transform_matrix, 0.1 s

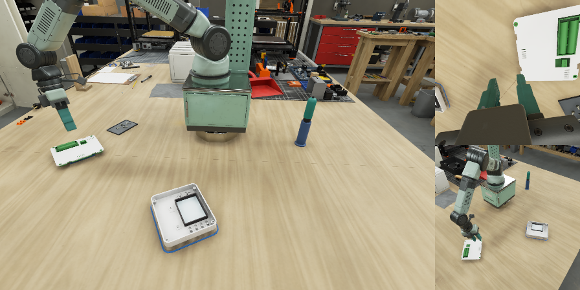R 247 -487 148, 18 20 -96, -72 -64 -26, 29. Camera 887 24 534, -82 -2 -57, -4 100 2
matrix: 0.668 -0.722 0.177 0.247 -0.743 -0.639 0.199 -0.487 -0.030 -0.265 -0.964 0.148; gripper: 0.029

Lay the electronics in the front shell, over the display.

matrix: 0.665 -0.742 0.086 0.218 -0.746 -0.655 0.122 -0.517 -0.034 -0.145 -0.989 0.118; gripper: 0.045
